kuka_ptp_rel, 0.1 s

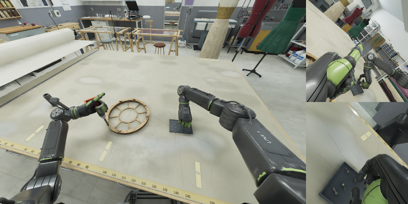R joints 71 20 -88 48 98 -112 -151, 469 -207 786, -7 -1 -100, -100 -3 7, 4, tips 18 33 107, 18 61 108, 6 44 74, -10 40 66, -22 39 59. L joints 15 30 11 86 116 -86 14, 435 229 977, -37 -93 -2, -93 37 -4, 0, tips 65 -95 79, 22 -35 68, 5 -33 69, -11 -33 69, -29 -46 76. Torso joints 392. Base. Head 0 45. Camera 103 0 1363, 71 0 -71, 0 -100 0

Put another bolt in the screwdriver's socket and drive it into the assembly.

R: GRIP(3.8)
